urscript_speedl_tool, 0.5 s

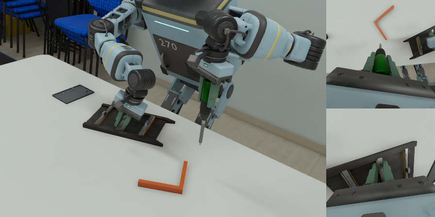R -100 673 1028, -33 94 10, -90 -34 27, 16. L 156 439 827, -1 100 -1, -52 0 85, 31. Base. Camera 1461, 4 50 87, 100 -8 0

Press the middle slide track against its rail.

speedl(in_tool([0.000, 0.000, 0.000, 0.00, 0.00, 0.00]), a=5) # right
rq_move(230) # right
speedl(in_tool([0.000, 0.000, 0.000, 0.00, 0.00, 0.00]), a=5) # left
rq_move(255) # left
set_base([0.000, 0.000, 0.000])
